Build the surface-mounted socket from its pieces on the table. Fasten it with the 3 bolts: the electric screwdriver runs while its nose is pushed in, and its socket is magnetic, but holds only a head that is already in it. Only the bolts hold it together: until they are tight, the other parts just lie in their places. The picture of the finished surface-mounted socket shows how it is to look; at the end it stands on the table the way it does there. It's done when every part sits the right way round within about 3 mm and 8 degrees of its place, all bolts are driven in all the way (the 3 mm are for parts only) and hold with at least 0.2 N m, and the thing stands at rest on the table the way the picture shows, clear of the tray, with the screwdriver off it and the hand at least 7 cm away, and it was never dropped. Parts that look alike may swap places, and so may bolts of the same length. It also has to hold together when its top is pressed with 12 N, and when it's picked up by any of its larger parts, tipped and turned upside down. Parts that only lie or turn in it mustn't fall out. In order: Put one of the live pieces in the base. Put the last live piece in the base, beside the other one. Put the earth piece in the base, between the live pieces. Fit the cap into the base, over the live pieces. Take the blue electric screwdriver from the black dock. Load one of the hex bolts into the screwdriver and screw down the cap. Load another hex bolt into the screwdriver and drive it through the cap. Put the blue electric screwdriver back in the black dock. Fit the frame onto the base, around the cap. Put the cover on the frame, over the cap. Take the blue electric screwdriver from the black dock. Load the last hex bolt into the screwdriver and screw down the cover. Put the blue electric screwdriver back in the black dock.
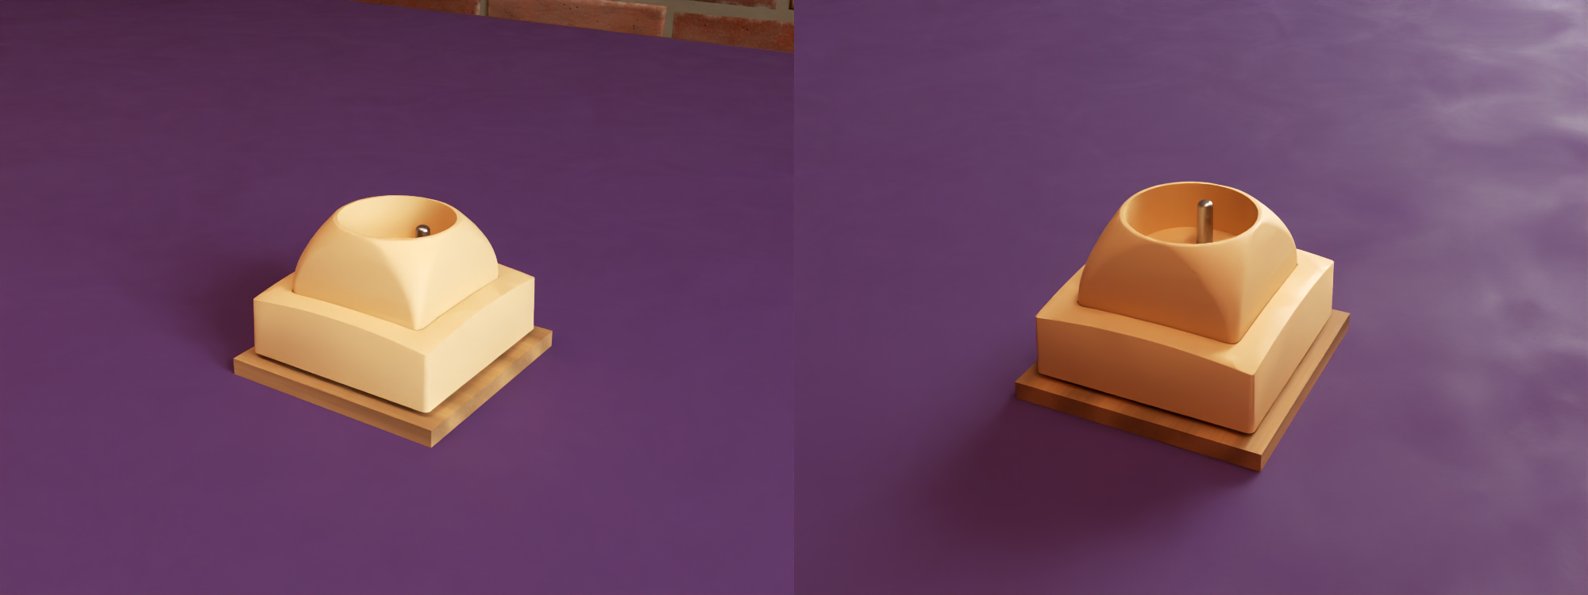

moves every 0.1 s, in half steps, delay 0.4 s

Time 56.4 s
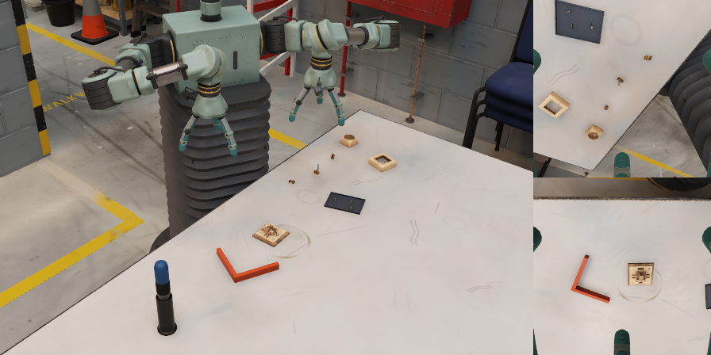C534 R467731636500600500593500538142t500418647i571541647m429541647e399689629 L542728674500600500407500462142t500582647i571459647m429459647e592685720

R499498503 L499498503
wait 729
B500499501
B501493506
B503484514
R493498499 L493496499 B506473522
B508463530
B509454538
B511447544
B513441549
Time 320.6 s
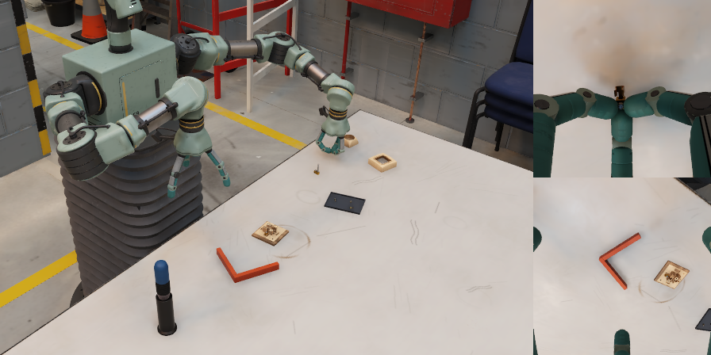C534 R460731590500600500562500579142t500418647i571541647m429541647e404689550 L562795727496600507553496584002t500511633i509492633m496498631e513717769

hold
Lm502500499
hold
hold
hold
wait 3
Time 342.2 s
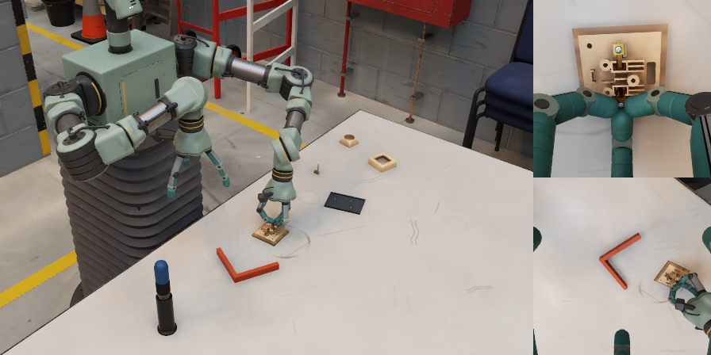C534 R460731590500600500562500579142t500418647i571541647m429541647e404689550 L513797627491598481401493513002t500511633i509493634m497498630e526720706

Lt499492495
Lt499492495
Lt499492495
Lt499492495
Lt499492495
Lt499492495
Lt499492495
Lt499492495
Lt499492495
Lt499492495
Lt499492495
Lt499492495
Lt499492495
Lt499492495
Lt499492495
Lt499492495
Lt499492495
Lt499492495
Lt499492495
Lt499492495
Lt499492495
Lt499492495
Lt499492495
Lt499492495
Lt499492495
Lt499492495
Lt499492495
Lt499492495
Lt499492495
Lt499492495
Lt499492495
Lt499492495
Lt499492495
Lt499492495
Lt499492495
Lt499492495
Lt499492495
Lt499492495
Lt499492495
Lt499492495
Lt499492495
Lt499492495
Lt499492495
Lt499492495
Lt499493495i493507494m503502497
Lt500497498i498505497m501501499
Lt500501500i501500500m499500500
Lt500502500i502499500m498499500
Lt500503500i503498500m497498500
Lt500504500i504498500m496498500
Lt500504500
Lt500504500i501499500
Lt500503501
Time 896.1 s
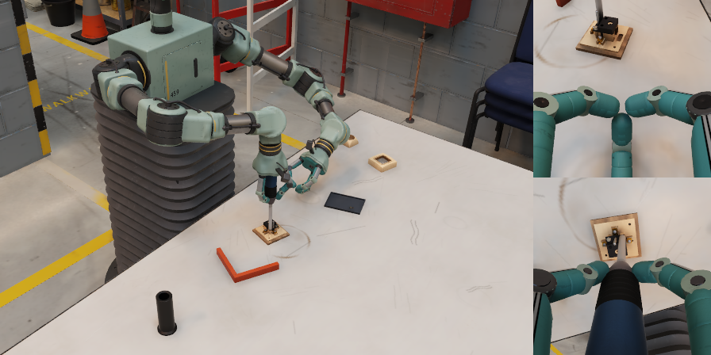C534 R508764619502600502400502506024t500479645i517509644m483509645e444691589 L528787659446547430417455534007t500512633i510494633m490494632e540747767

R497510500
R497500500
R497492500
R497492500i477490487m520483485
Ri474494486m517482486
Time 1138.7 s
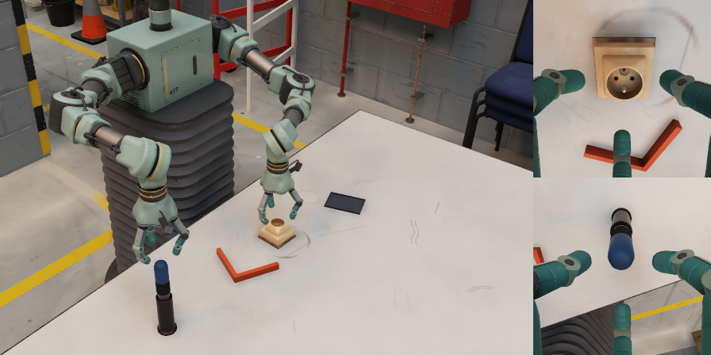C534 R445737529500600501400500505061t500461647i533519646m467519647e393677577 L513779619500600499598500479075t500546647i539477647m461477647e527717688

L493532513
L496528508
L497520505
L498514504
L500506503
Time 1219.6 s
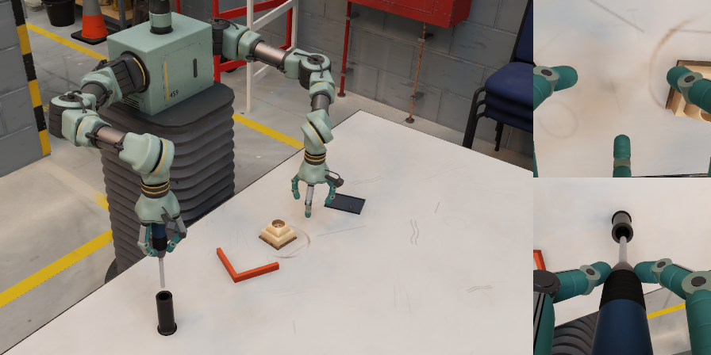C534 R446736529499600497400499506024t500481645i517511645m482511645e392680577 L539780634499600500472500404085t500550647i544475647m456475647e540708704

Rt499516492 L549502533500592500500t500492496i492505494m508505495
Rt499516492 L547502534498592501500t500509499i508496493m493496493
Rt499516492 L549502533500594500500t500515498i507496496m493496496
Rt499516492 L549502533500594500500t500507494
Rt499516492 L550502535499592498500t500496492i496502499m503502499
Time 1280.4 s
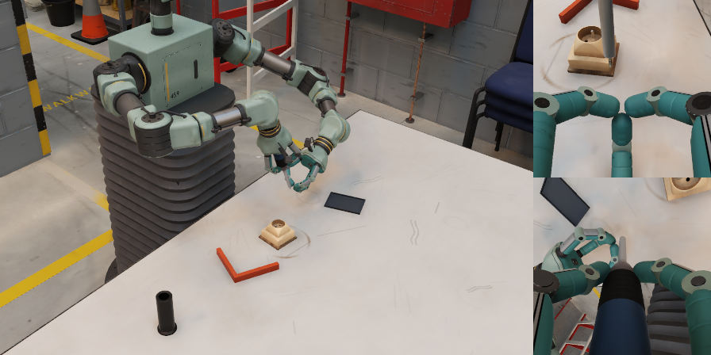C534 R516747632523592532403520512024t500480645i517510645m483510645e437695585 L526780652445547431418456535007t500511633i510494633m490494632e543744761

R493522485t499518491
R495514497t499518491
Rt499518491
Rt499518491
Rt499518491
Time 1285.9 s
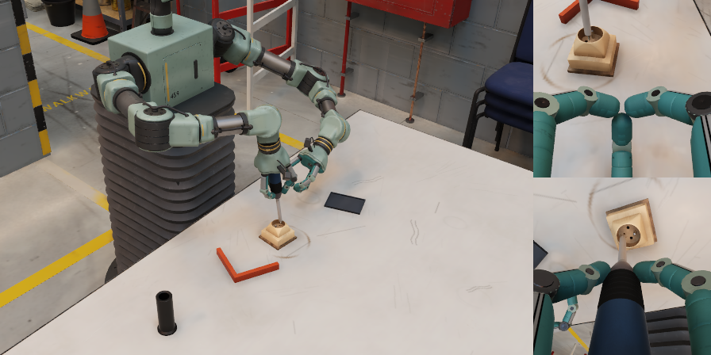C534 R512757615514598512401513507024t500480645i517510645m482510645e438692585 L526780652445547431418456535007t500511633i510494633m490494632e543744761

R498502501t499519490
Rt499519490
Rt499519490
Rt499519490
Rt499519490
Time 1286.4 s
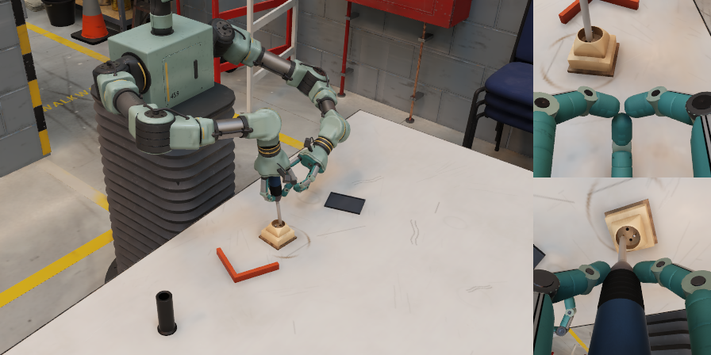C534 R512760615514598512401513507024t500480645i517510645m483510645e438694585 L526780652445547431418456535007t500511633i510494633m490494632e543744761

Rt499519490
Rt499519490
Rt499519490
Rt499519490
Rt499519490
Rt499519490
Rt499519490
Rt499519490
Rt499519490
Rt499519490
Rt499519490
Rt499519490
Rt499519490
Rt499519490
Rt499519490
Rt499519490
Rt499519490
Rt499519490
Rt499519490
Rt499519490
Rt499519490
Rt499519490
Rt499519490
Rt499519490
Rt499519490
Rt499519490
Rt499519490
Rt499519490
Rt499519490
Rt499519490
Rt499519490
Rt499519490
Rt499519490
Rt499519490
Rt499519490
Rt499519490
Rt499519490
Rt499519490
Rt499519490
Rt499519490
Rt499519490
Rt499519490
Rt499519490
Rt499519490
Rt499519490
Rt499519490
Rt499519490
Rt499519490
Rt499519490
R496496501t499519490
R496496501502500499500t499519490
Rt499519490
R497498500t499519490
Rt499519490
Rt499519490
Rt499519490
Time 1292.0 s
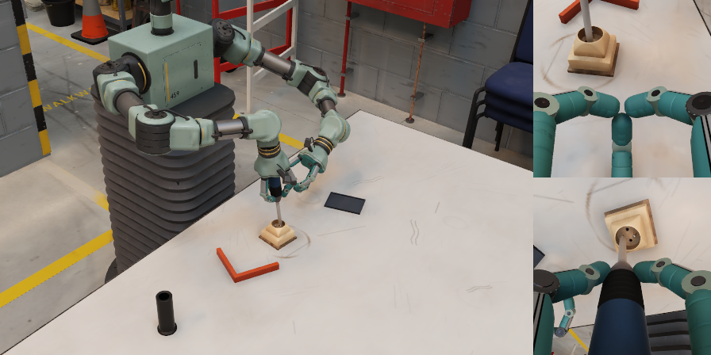C534 R512760616514598513401513507024t500480645i517510645m483510645e438694585 L526780652445547431418456535007t500511633i510494633m490494632e543744761

Rt499519490
Rt499519490
Rt499519490
Rt499519490
Rt499519490
Rt499519490
R497496500t499519490
R496498498t499519490i476486485
R493498498t499519490
R493498498t499519490
R493498498t499519490
R493498498t499519490
R493498498t499519490
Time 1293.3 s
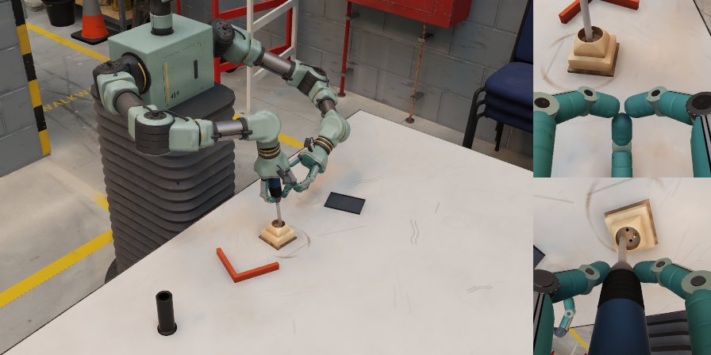C534 R512760615514598513401513507024t500480645i517510645m483510645e437694585 L526780652445547431418456535007t500511633i510494633m490494632e543744761

R493498498t499519490
R495498497t499519489
R495498497t499519490i476486484
R493498498t499519490
Rt499519490
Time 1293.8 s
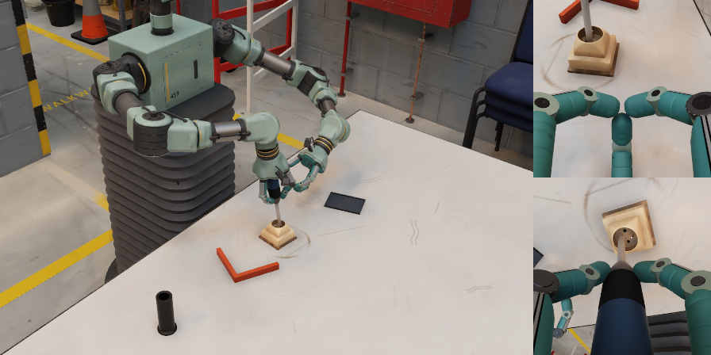C534 R511761615514598513401513507024t500480645i517510645m482510645e436695584 L526780652445547431418456535007t500511633i510494633m490494632e543744761

R500496503497500502500t499519490
R506494508494500505500t499519490
R511492514489500509500t499519490
R514492517489500511500t499519491
R514492517489500511500t499519491
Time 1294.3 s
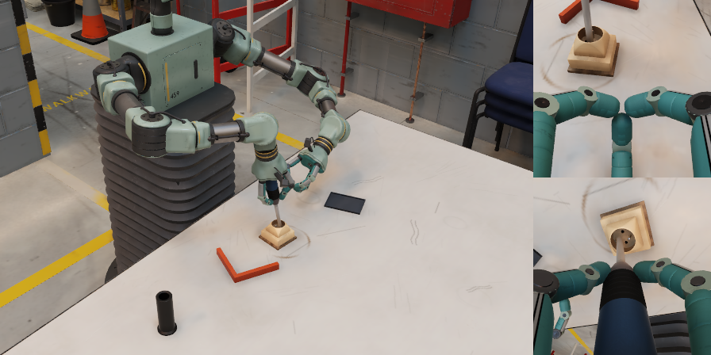C534 R511761614514598513401514507024t500480645i517510645m483510645e436695584 L526780652445547431418456535007t500511633i510494633m490494632e543744761

R514494517490500510500t499519491
R512494516490500510500t499519490
R514494517489500509500t499519490
R510494513491500507500t499519490
Rt499519490
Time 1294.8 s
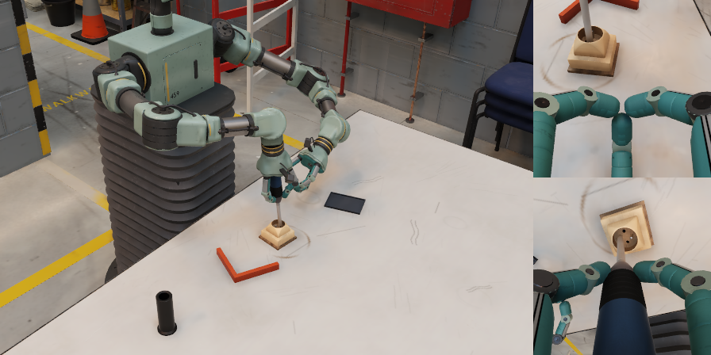C534 R513761616508599507401508506024t500480645i517510645m483510645e442692588 L526780652445547431418456535007t500511633i510494633m490494632e543744761

R500496503t499519490
Rt499519490
Rt499519490
Rt499519490
Rt499519490m525484484
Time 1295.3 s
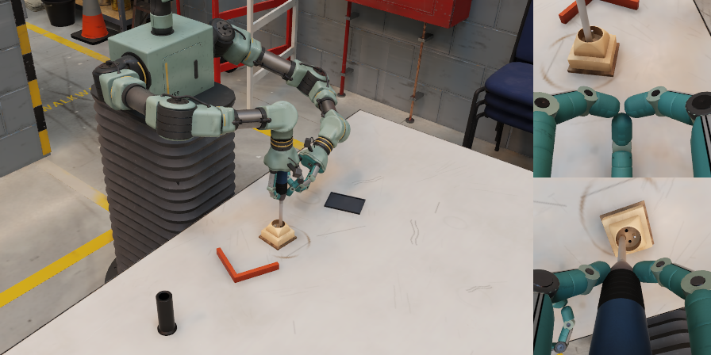C534 R516761619502600500400502506024t500480645i517510645m483510645e450689593 L526780652445547431418456535007t500511633i510494633m490494632e543744761

Rt499519490
Rt499519490
Rt499519490i476487484
Rt499519490
Rt499519490
Rt499519490
Rt499519490
Rt499519490
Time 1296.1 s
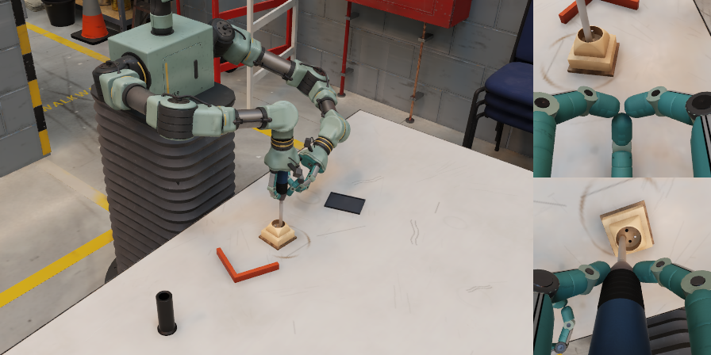C534 R516761619502600500400502506024t500480645i517510645m482510645e450689593 L526780652445547431418456535007t500511633i510494633m490494632e543744761

Rt499519490
Rt499519490
Rt499519490
Rt499519490
Rt499519490
Rt499519490
Rt499519490
Rt499519490
Rt499519490
Rt499519490
Rt499519490
Rt499519490
Rt499519490
Rt499519490
Rt499519490
Rt499519490
Rt499519490
Rt499519490
Rt499519490
Rt499519490i477486484
Rt499519490
Rt499519490
Rt499519490
Rt499519490
Rt499519490
Rt499519490
Rt499519490
Rt499519490
Rt499519490
Rt499519490
Rt499519490
R497498500t499519490
R498498497t499519490
R500498497t499519490
R502498499t499519490m526485483
R501500504t499519490
R498500507t499519490
R493500508t499519490
R490498503t499519490
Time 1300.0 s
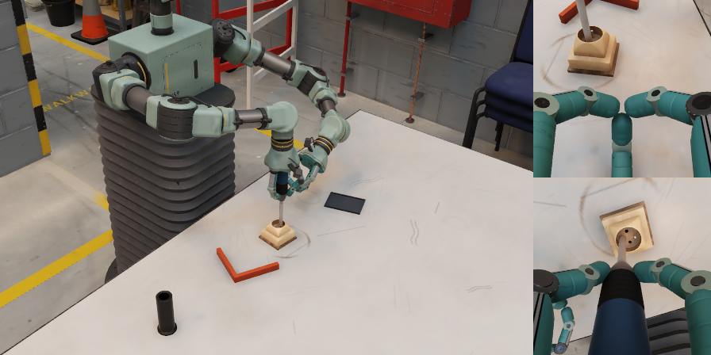C534 R516761619502600500400502506024t500480645i517510645m482510645e450690593 L526780652445547431418456535007t500511633i510494633m490494632e543744761

R489498499t499520490i477487485
R491498495t499520490
R495498494t499520490
R500498497t499520490
R501498502t499520490
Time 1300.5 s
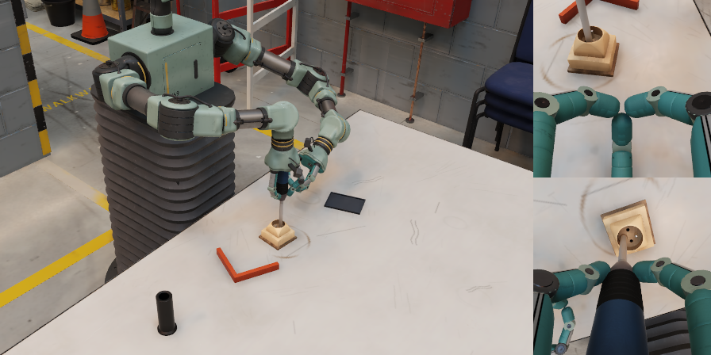C534 R516761620502600500400502506024t500480645i517509644m483510645e450690593 L526780652445547431418456535007t500511633i510494633m490494632e543744761

Rt499519490
Rt499519490m525484483
Rt499519490
Rt499520490
Rt499520490
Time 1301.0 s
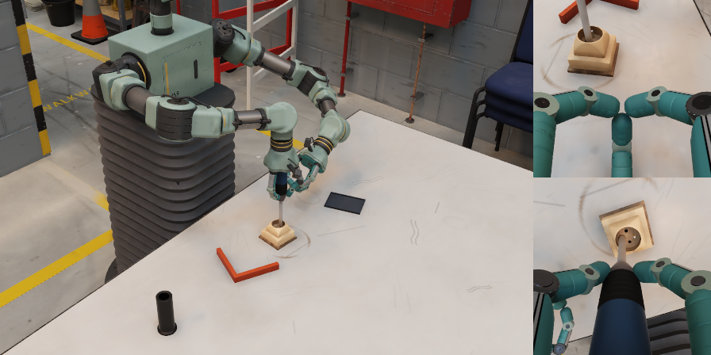C534 R516761619502600501400502506024t500480645i517509645m483510645e450690593 L526780652445547431418456535007t500511633i510494633m490494632e543744761

Rt499520490
Rt499520490
Rt499520490
Rt499520490
Rt499520490
Rt499520490
Rt499520490i477487485
Rt499520490
Rt499520490
Rt499520490
Rt499520490
Rt499520489
Rt499520489
Rt499520490
Rt499520490
R497496500t499519490
Rt499520490
Rt499520490
Rt499520490
Rt499520490
Rt499520490
Rt499520490
Rt499520490
Rt499520490
Rt499520490
Rt499520490i477488486
Rt499520490
Rt499520490
Rt499520490
Rt499520490
Rt499520490
Rt499520490
Rt499520490
Rt499520490
Rt499520490
Rt499520490
Rt499520490
Rt499520490
Rt499520490
Rt499520490
Rt499520490
Rt499520490
Rt499520490
Rt499520490
Rt499520490
Rt499520490
Rt499520490
Rt499520490
Rt499520490
Rt499520490i477487486
Rt499520490
R498498501t499520490
R498504501t499520490
R498510501t499520490
Rt499520490
R497508500t499520490m525483483
Rt499520490
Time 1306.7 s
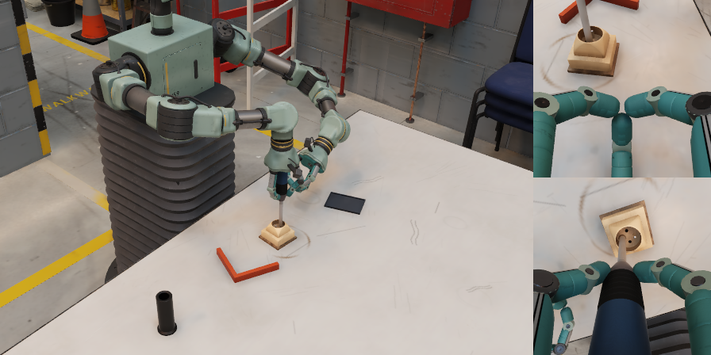C534 R516761619502600500400502506024t500480645i517510645m483510645e450690593 L526780652445547431418456535007t500511633i510494633m490494632e543744761

Rt499520489
R497506500t499520490m525484484
Rt499520490
Rt499520490
Rt499520490m525484483
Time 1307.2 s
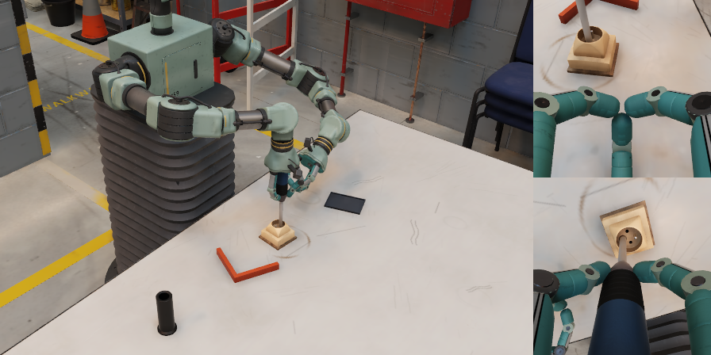C534 R516762619502600500400502506024t500480645i517510645m483510645e450690593 L526780652445547431418456535007t500511633i510494633m490494632e543744761

Rt499520490
R497506500t499520490
Rt499520489
Rt499520489
R494506499t499520490
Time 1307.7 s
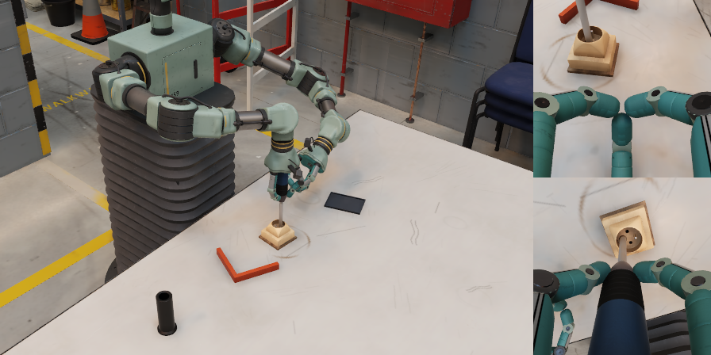C534 R516762619502600500400502506024t500480645i517510645m483510645e450690593 L526780652445547431418456535007t500511633i510494633m490494632e543744761

Rt499519490
Rt499519490
R497506500t499520490m525483483
Rt499520490
Rt499520490
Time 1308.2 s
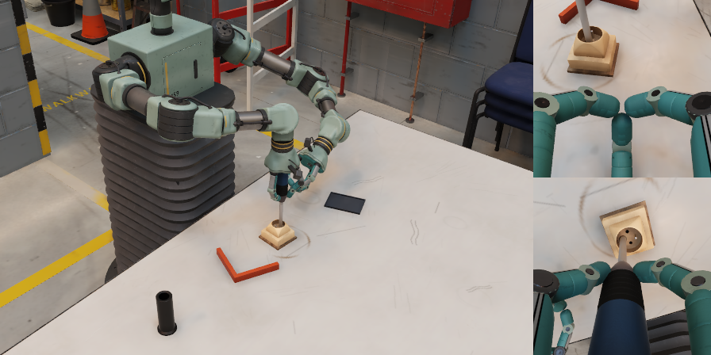C534 R516762619502600500400502506024t500480645i517510645m483510645e450691593 L526780652445547431418456535007t500511633i510494633m490494632e543744761

Rt499519490
Rt499519490
Rt499520490
Rt499520490
R496498501t499520490
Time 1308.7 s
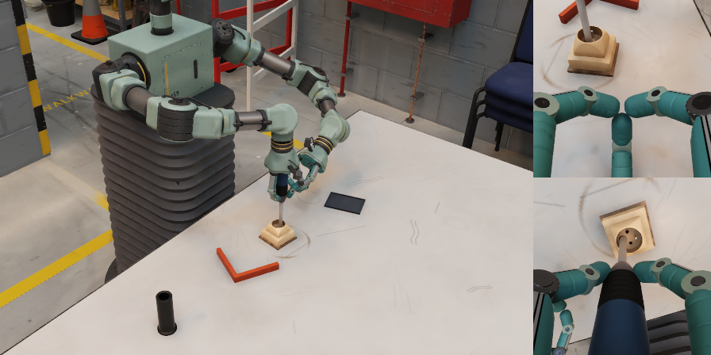C534 R516763619502600500400502506024t500480645i517510645m483510645e450691593 L526780652445547431418456535007t500511633i510494633m490494632e543744761

R496494501t499520490
Rt499520490
Rt499520490
R497498500t499520490
Rt499520490
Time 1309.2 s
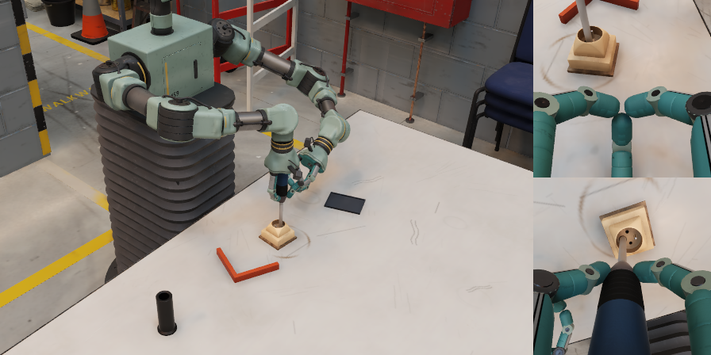C534 R516763619502600500400502506024t500480645i517510645m483510645e450691593 L526780652445547431418456535007t500511633i510494633m490494632e543744761

Rt499520490
Rt499520490
Rt499520490
Rt499520490
Rt499520490
Rt499520490
Rt499520490
Rt499520490
Rt499520489
Rt499520489
Rt499520490
Rt499520490
Rt499520490
Rt499520489
Rt499520489
Rt499520489
Rt499520490
Rt499520490
Rt499520490
Rt499520489
Rt499520489
Rt499520489
Rt499520490
Rt499520490
Rt499520489m525484483
Rt499520489
Rt499520490
Rt499520490
Rt499520490
Rt499520490i478487486
Rt499520490
Rt499520490
Rt499520489
Rt499520489
Rt499520489
Rt499520490
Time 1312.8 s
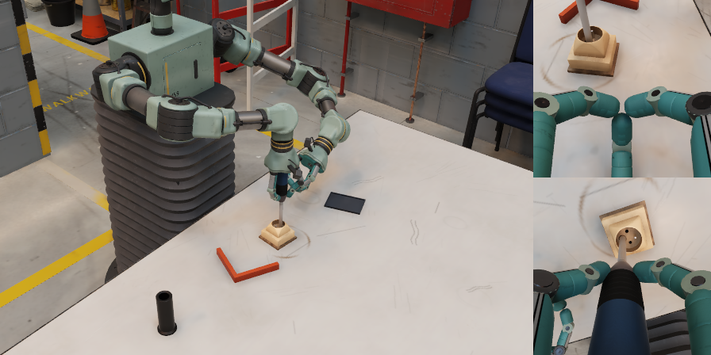C534 R516762619502600500400502506024t500480645i517510645m483510645e450690593 L526780652445547431418456535007t500511633i510494633m490494632e543744761

Rt499520490
Rt499520490
Rt499520490
Rt499520489
Rt499520489
Rt499520489
Rt499520489
Rt499520489
Rt499520489
Rt499520489
R497502500t499520489
R497512500t499520489
R496518501t499520490
Rt499520490
R497508500t499520489
R497498500t499520489
R497492500t499520489
R497492500t499520489
Rt499520490i475490486m523481483
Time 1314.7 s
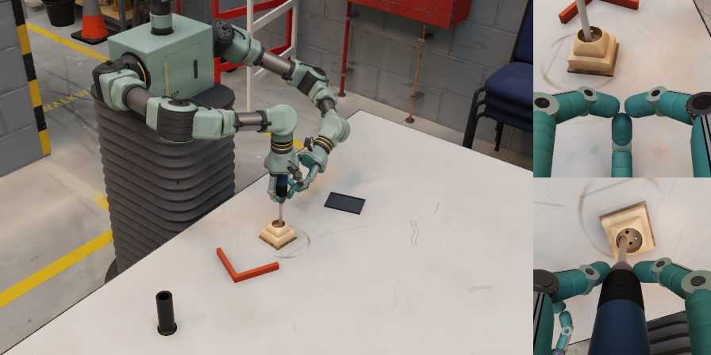C534 R516763619502600500400502506024t500480645i517510645m483510645e450691593 L526780652445547431418456535007t500511633i510494633m490494632e543744761

Rt499520490
Rt499520490
Rt499520490m523482484
Rt499520489
Rt499520489
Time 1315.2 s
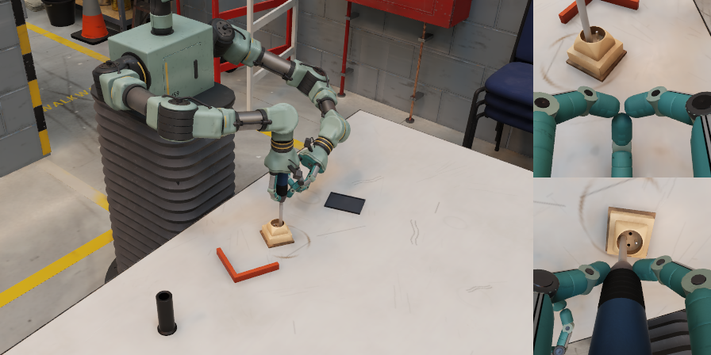C534 R516762619502600500400502506024t500480645i519508645m484511645e450690593 L526780652445547431418455535007t500511633i510494633m490494632e543744761

Rt499520489m524482483
Rt499520489
Rt499520489i476490486m523481483
Rt499520489
Rt499520489
Rt499520489m523482484
Rt499520489i476490486
Rt499520489
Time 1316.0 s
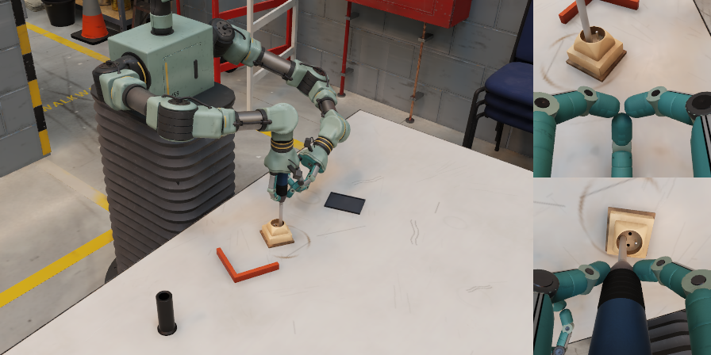C534 R516762619502600500400502506024t500480645i518509645m484511645e450690593 L526780652445547431418456535007t500511633i510494633m490494632e543744761

Rt499520490
Rt499520490
Rt499520490
Rt499520490
Rt499520490
Rt499520490
Rt499520489i475490486
Rt499520489m523481483
Rt499520490
Rt499520489m522482484
Rt499520489m522483485
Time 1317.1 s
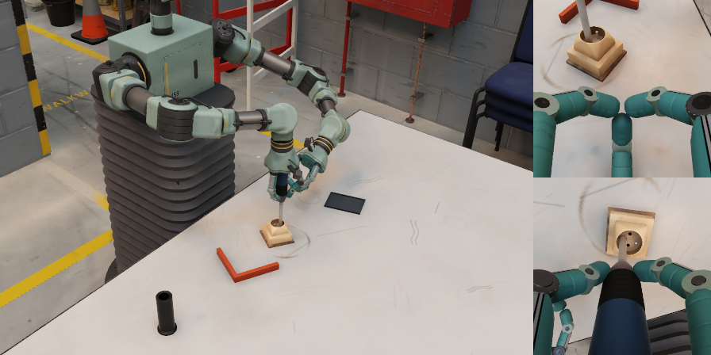C534 R516762619502600500400502506024t500480645i518509645m483510645e450690593 L526780652445547431418456535007t500511633i510494633m490494632e543744761

Rt499520489
Rt499520489m523482484
Rt499520489i476489486
Rt499520489
Rt499520489
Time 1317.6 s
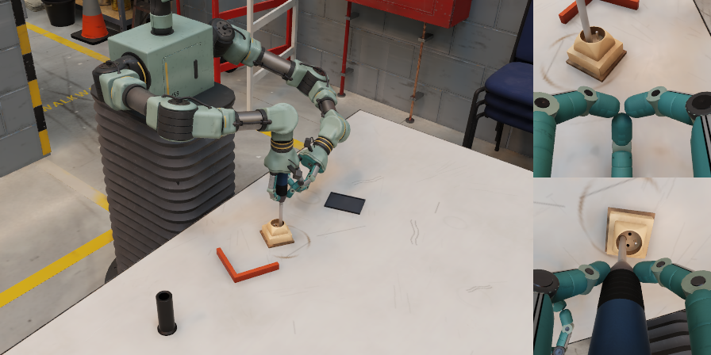C534 R516762619502600500400502506024t500480645i517510645m482510645e450690593 L526780652445547431418456535007t500511633i510494633m490494632e543744761

Rt499520489m523483484
Rt499520489
Rt499520489
Rt499520489
Rt499520489
Rt499520489
Rt499520489
Rt499520489
Rt499520489
Rt499520489
Rt499520489
Rt499520489
Rt499520489
Rt499520489
Rt499520489
Rt499520489
Rt499520489
Rt499520489i477488486
Rt499520489
Rt499520489
Rt499520490
Rt499520490m524483484
Rt499520490
R497504500t499520489
R496514501t499520489
R496518501t499520489
R496516501t499520489
R497506500t499520490i475491486m523481483
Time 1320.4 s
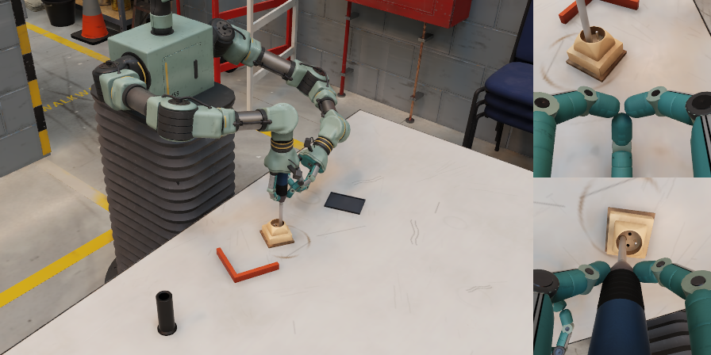C534 R516762619502600500400502506024t500480645i517510645m483510645e450690593 L526780652445547431418456535007t500511633i510494633m490494632e543744761

R498496497t499519490i471495486m519478484
R498490497t499519490m518477484
R497490500t499520490i471493485m518479485
Rt499520490
Rm521481484
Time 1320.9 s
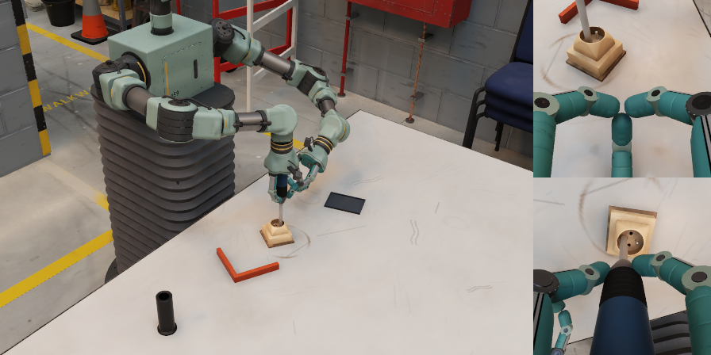C534 R516763620502600500400502505024t500480645i521507645m487512644e450691593 L526780652445547431418456535007t500511633i510494633m490494632e543744761

Rm523482484
Rt499520489i476489486m524483484
R497498500t499520489m524484484
Rt499520489i477488486
Rt499520489
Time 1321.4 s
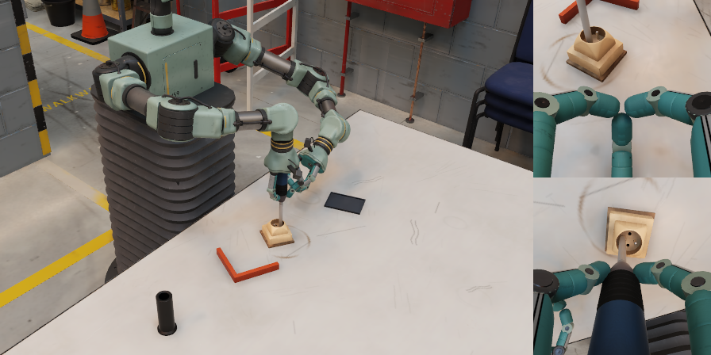C534 R516762619502600500400502506024t500480645i516511645m481508645e450690593 L526780652445547431418456535007t500511633i510494633m490494632e543744761

Rt499520490m525484484
Rt499520490
Rt499520490i478488486
Rt499520490
Rt499520490
Rt499520490
Rt499520489i478487486m525485483
Rt499520489m526485483
Rt499520489
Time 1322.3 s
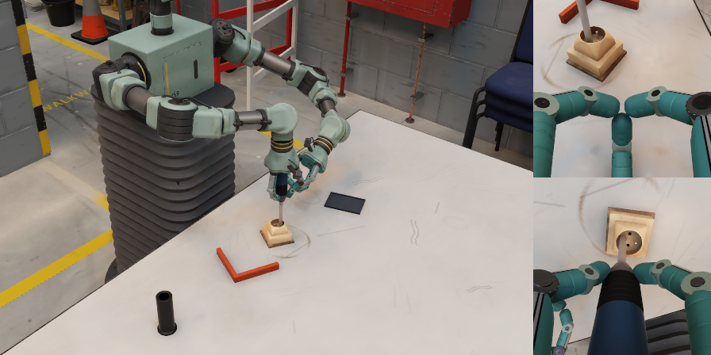C534 R516762619502600500400502506024t500480645i516511645m481509645e450690593 L526780652445547431418456535007t500511633i510494633m490494632e543744761

Rt499520489
Rt499520489
Rt499520489
Rt499520489i478487486
Rt499520489
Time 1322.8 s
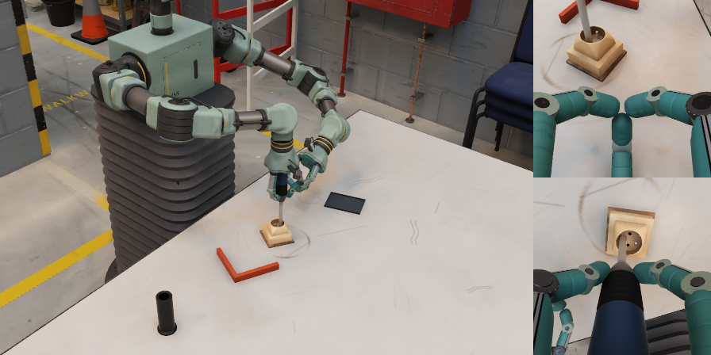C534 R516762619502600500400502506024t500480645i516510645m481509645e450690593 L526780652445547431418456535007t500511633i510494633m490494632e543744761

Rt499520490
Rt499520490m526485483
Rt499520490
Rt499520490
Rt499520489i479486486
Rt499520489
Rt499520489m527485482
Rt499520489
Rt499520489
Rt498520489
Rt498520489
Rt498520489
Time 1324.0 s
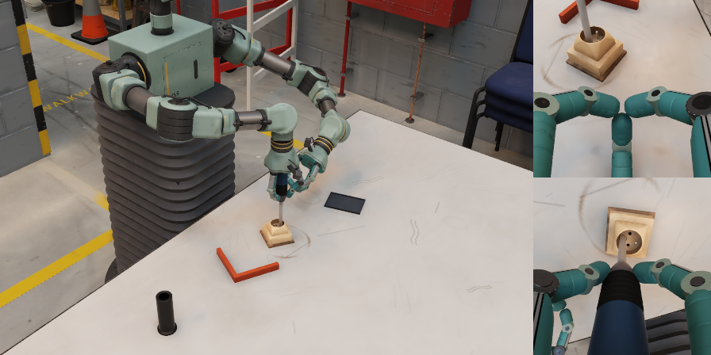C534 R516762619502600500400502506024t500480645i516510645m482509645e450690593 L526780652445547431418456535007t500511633i510494633m490494632e543744761

Rt498520489
Rt498520489
Rt498520489
Rt498520489
Rt498520489
Rt498520489
Rt498520489
Rt498520489
Rt498520489
Rt498520489m527485482
Rt498520489
Rt498520489
Rt498520489
Rt498520489
Rt498520490i479486487
Rt498520490
Rt498520490
Rt498520489
Rt498520489
Rt498520489
Rt498520490m527485482
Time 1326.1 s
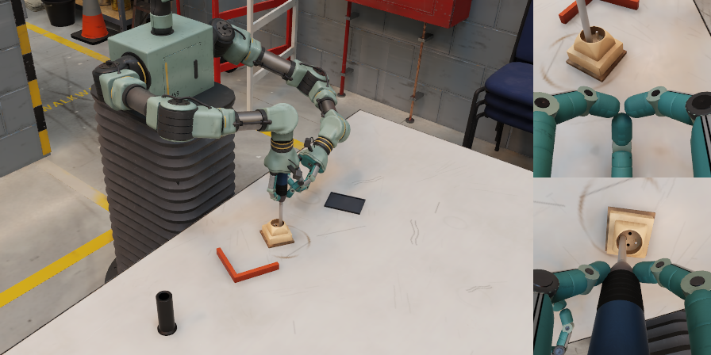C534 R516762619502600500400502506024t500480645i517510645m482510645e450690593 L526780652445547431418456535007t500511633i510494633m490494632e543744761

Rt498520490
Rt498520489
Rt498520489
Rt498520489
Rt498520489
Rt498520489
Rt498520489
Rt498520490
Rt498520490
Rt498520489m528485481
Rt498520489
Rt498520489
Rt498520490
Rt498520490
Rt498520490
Rt498520489
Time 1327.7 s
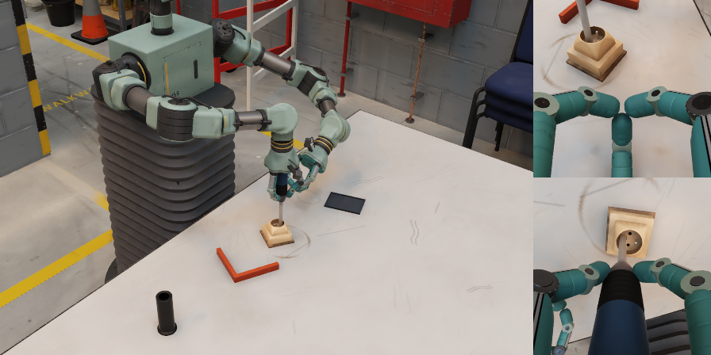C534 R516762619502600500400502506024t500480645i517509645m482510645e450690593 L526780652445547431418456535007t500511633i510494633m490494632e543744761

Rt498520489
Rt498520489
Rt498520490
Rt498520490
Rt498520490
Rt498520489
Rt498520489
Rt498520489m527484481
Rt498520490
Rt498520490
Rt498520490m527484482
Rt498520490
Rt498520490
Rt498520490
Rt498520490
Rt498520490i479487487
Rt498520490
Rt498520490
Rt498520490
Rt498520490
Rt498520490
Rt498520490
Rt498520490
Rt498520490
Rt498520490
Rt498520490
Rt498520490
Rt498520490
Rt498520490
Rt498520490
Rt498520490
Rt498520490
Rt498520490
Rt498520490
Rt498520490
Rt498520490
Rt498520490
Rt498520490
Rt498520490
Rt498520490
Rt498520490
Rt498520490
Rt498520490
Rt498520490
Rt498520490
Rt498520490
Rt498520490i479488487
Rt498520490
Rt498520490
Rt498520490
Rt498520490m526484482
Rt498520490
R495498497503500498500t498520490
R487498490507500492500t498520490
R480498485511500489500t498520490
R475498481515500483500t498520490m527484482
R472500484512500480500t498520490
R470500491507500477500t498520490
